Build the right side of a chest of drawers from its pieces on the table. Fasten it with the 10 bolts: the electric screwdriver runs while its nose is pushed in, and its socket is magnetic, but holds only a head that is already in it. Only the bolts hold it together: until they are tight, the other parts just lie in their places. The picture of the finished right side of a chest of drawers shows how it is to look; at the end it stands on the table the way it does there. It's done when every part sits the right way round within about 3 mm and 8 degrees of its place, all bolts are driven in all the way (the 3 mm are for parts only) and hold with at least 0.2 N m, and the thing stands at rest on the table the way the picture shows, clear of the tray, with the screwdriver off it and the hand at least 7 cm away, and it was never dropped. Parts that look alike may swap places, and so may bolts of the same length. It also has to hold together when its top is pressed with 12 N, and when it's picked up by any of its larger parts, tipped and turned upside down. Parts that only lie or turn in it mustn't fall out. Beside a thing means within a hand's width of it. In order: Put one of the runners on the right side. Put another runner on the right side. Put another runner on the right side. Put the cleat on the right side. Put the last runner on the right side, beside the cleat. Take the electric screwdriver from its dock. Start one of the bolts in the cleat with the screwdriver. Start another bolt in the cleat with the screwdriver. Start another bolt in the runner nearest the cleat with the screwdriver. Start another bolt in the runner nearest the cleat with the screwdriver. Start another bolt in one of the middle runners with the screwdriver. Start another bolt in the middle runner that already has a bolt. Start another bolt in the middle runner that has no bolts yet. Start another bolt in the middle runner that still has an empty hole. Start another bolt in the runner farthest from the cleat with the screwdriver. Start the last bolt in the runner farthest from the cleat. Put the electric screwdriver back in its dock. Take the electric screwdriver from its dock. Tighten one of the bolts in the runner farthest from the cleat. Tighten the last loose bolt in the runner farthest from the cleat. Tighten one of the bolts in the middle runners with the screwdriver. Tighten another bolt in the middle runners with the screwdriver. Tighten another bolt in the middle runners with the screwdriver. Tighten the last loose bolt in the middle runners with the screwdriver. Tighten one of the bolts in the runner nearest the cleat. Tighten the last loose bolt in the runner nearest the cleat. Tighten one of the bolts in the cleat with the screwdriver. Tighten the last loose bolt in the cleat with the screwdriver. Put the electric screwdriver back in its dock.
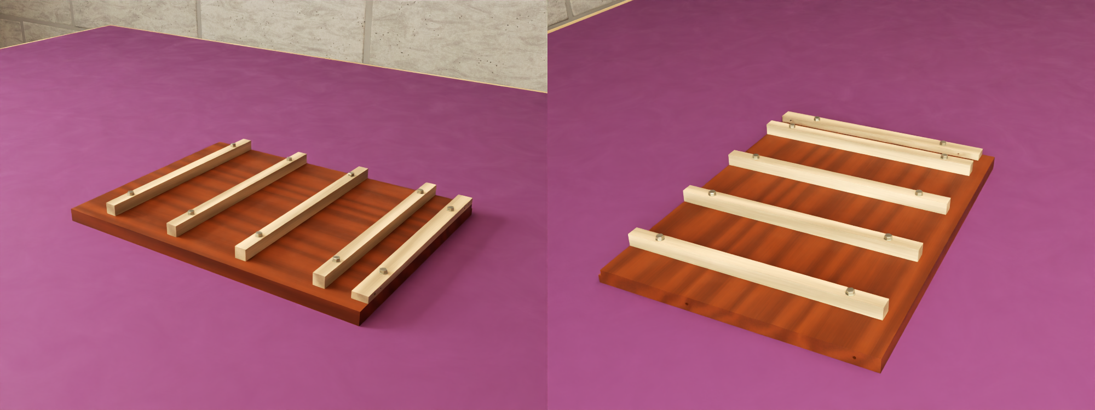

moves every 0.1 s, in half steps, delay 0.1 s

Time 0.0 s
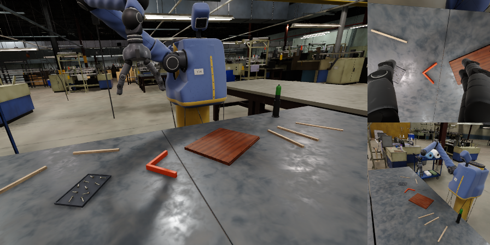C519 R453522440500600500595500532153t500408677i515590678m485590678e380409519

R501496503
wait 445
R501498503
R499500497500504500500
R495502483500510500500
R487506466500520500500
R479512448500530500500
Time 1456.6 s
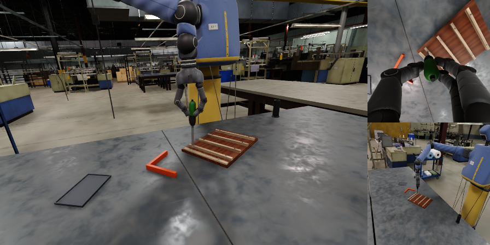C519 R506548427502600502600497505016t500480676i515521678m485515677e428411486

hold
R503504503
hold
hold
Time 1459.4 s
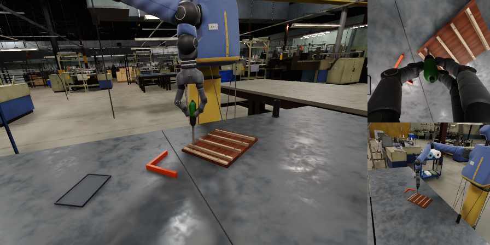C519 R506548428503600502600497505016t500480676i515521678m485514677e428411486

hold
hold
hold
hold
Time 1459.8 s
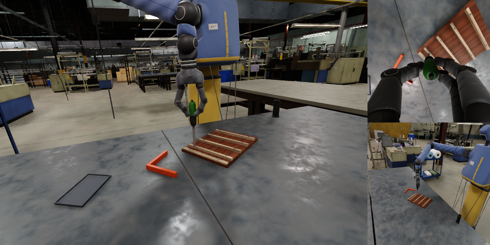C519 R506548427503600501600497505016t500480676i515521678m485514677e428411486

hold
hold
hold
hold
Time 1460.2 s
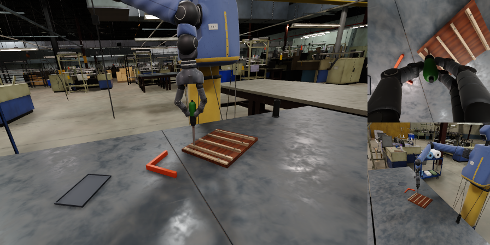C519 R506548428503600502600497505016t500480676i515521677m485514677e428411486

hold
hold
hold
hold
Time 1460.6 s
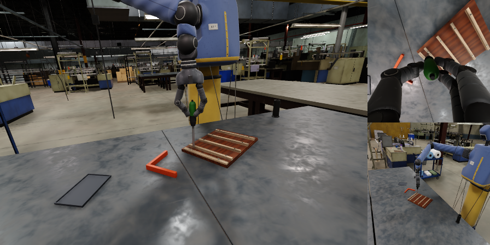C519 R506548428503600501600497505016t500480676i515522678m485514677e428411486

hold
hold
hold
hold
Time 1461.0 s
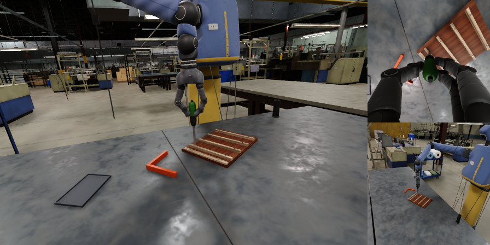C519 R506548428503600502600497505016t500480676i515521677m485514677e428411486

hold
hold
hold
hold
